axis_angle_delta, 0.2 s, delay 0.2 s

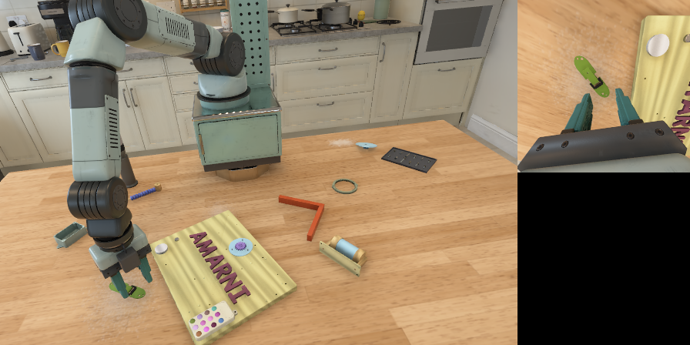R 475 -267 38, 0 0 -100, -58 81 0, 43. Camera 945 -31 575, -84 8 -54, 13 99 -7

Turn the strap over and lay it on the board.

position: -0.4 -0.6 0.0; rotation: 0.00 0.00 -1.00 36.9
